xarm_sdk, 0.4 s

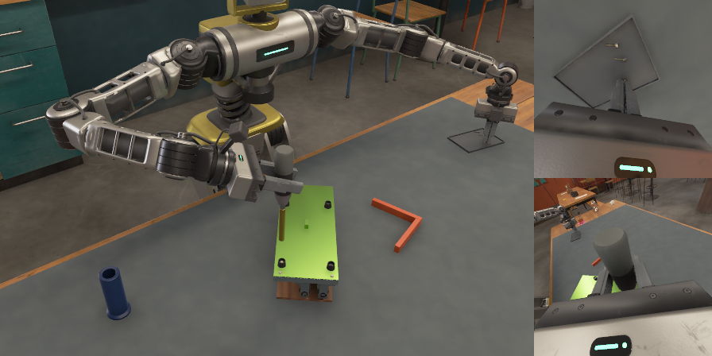R 481 -252 283, 42 84 -34, 90 -44 0, 33. L 406 616 16, 6 -9 -99, 85 53 1, 2. Base. Camera 998 -710 785, -64 50 -59, 61 79 1
right.set_servo_cartesian([481.4, -252.4, 282.7, 179.9, -70.2, 63.7])
right.set_gripper_position(255)
left.set_servo_cartesian([406.5, 615.7, 16.1, 179.7, 6.4, 122.0])
left.set_gripper_position(13)
base.move(0.0, 0.0, 0.0)

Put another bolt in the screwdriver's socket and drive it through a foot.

right.set_servo_cartesian([513.6, -237.3, 283.4, 179.9, -70.2, 61.8])
right.set_gripper_position(178)
left.set_servo_cartesian([406.7, 605.6, 37.9, 179.9, 7.2, 119.7])
left.set_gripper_position(0)
base.move(-0.1, 0.0, 0.0)
